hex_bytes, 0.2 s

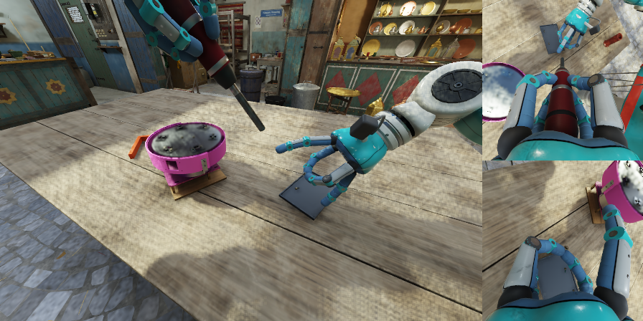R 123 211 229, -73 69 0, 15 15 98, 0, tips 0 -5 111, 75 0 122, 0 6 111, -75 0 122. L -48 0 230, 58 81 0, 78 -56 -27, 23, tips 0 18 122, 19 0 122, 0 -18 122, -16 0 122. Base. Head 7 37. Camera 321, 0 60 80, 100 0 0

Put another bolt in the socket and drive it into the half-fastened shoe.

86A7B37FC852968806FFF80080080080080080080080080080080080077E79990E7C881D8A5F048008008007F38007F3800800800800800800800800800800800
